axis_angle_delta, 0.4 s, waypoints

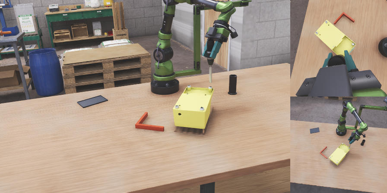R 354 119 278, 21 -48 -85, -94 -33 -4, 37. Camera 1510 -410 604, -91 17 -38, 21 97 -7

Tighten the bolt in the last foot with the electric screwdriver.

position: -1.3 -0.7 -1.2; rotation: 0.53 -0.85 -0.01 5.5; gripper: 0.0
